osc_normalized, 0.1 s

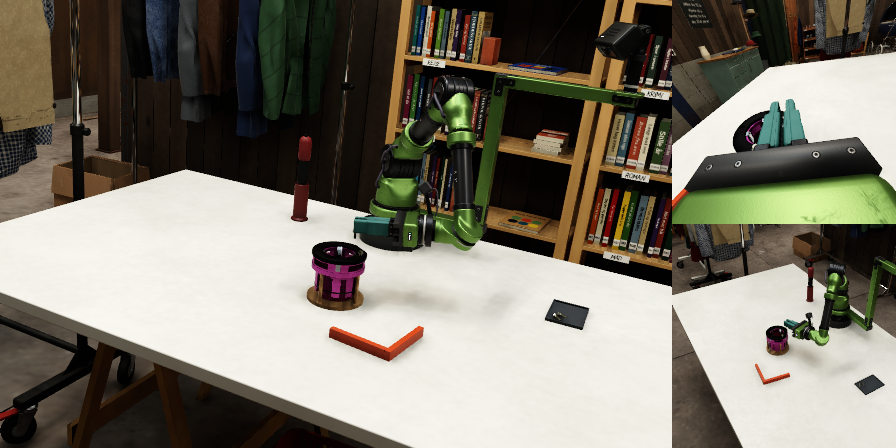R 369 64 155, 30 -95 -7, -95 -30 0, 8. Camera 1676 620 633, -86 -40 -32, -45 89 9

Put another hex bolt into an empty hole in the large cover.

[0.006, -0.031, -0.019, -0.022, -0.007, -0.004, 1.00]
